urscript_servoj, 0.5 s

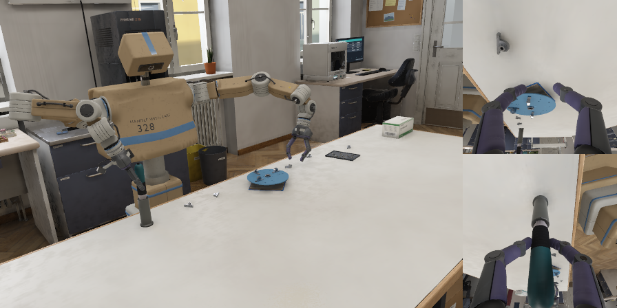R joints 125 56 -119 121 -55 18 -6, 370 -243 155, 10 39 -91, -96 26 1, 24, tips 0 -19 145, 0 21 146. L joints 105 50 -134 46 -64 54 -79, 443 493 78, 8 -42 -90, 99 16 1, 44, tips 0 30 146, 0 -31 146. Torso joints 421. Base. Camera 1533 -755 643, -74 59 -31, 64 77 -7
servoj([2.1828, 0.9848, -2.0735, 2.1191, -0.9686, 0.3218, -0.1063]) # right
rq_move(206) # right
set_thumb([0.000, -0.019, 0.145]) # right
set_index([0.000, 0.021, 0.146]) # right
servoj([1.8412, 0.8769, -2.3330, 0.8037, -1.1242, 0.9367, -1.3764]) # left
rq_move(165) # left
set_thumb([0.000, 0.030, 0.146]) # left
set_index([0.000, -0.031, 0.146]) # left
set_torso([0.421])
set_base([0.000, 0.000, 0.0000])

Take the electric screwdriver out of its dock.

servoj([2.3354, 0.9690, -1.9989, 2.0798, -1.0840, 0.5017, -0.0675]) # right
rq_move(237) # right
set_thumb([0.000, 0.007, 0.131]) # right
set_index([0.000, -0.020, 0.123]) # right
rq_move(166) # left
set_index([0.000, -0.030, 0.146]) # left
